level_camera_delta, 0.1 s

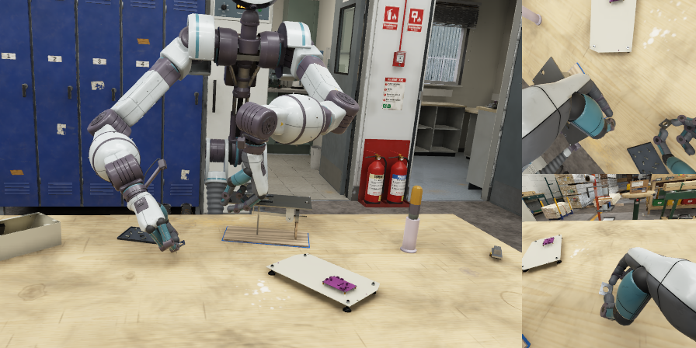R -192 497 1155, 56 82 12, 16 4 -99, 11, tips 24 35 133, 26 78 135, 8 54 82. L -63 397 1240, -66 72 21, -75 -66 -4, 0, tips 22 -45 151, 25 -69 153, 8 -54 88. Base. Camera 532, 2 24 97, 100 -6 0

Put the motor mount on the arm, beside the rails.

R500498501504512489489t500503499i501497499m500500500 L462522478500479508506t500506502i498492503m500500503 B500500500
